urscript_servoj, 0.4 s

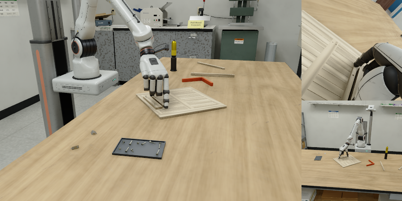R joints 23 15 117 -56 26 65, 578 -272 789, -1 1 -100, 61 -79 -1, 96, tips 21 -13 176, 22 148 176, 9 62 102, -14 58 90, -30 56 82. Torso joints 380. Base. Camera 859 -1297 1167, -28 90 -34, 96 29 -1
servoj([0.4068, 0.2646, 2.0495, -0.9781, 0.4488, 1.1342])
rq_move(75)
set_thumb([0.021, -0.013, 0.176])
set_index([0.022, 0.148, 0.176])
set_middle([0.009, 0.062, 0.102])
set_ring([-0.014, 0.058, 0.090])
set_little([-0.030, 0.056, 0.082])
set_torso([0.380])
set_base([0.000, 0.000, 0.0000])

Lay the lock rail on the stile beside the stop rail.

servoj([0.4080, 0.2546, 2.0457, -0.9541, 0.4586, 1.1023])
rq_move(76)
set_index([0.022, 0.147, 0.177])
set_ring([-0.014, 0.057, 0.091])
